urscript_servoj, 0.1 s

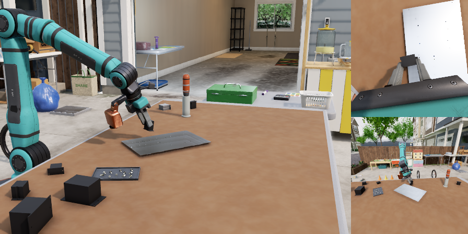R joints 5 -6 122 27 52 109, 616 29 75, 27 34 -90, 78 -63 0, 34. Camera 1116 -1372 475, -25 94 -25, 97 26 0
servoj([0.0918, -0.1073, 2.1284, 0.4683, 0.9153, 1.9086])
rq_move(176)

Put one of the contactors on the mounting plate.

servoj([0.1816, -0.1026, 2.1561, 0.6165, 0.8517, 1.8068])
rq_move(199)
